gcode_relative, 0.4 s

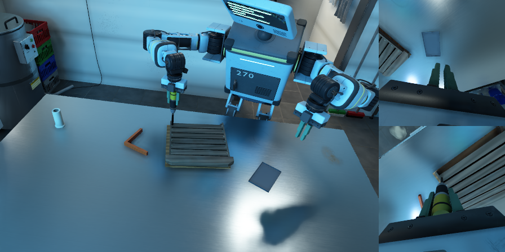R 454 -319 181, 1 0 -100, -3 100 0, 32. L 562 259 267, 12 -7 -99, 50 87 0, 11. Base. Camera 1493 109 937, -74 -24 -63, -36 93 7

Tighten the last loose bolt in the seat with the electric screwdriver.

T1 G91 G1 X-11.1 Y25.7 Z38.2 A0.0 B0.2 C0.0 S14.6
